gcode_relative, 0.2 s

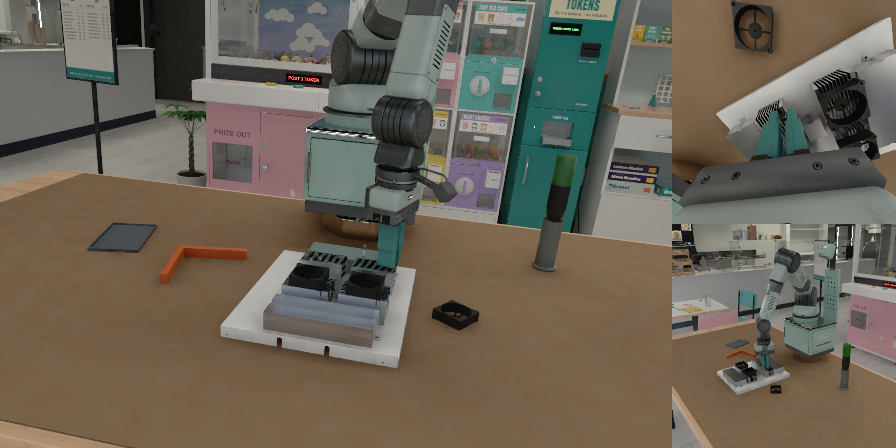R 376 96 87, 0 1 -100, 95 -31 -1, 11. Camera 1210 152 428, -93 -17 -33, -20 98 7

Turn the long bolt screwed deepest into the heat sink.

G91 G1 X0.8 Y-0.3 Z-0.9 A0.0 B0.0 C0.0 S0.0
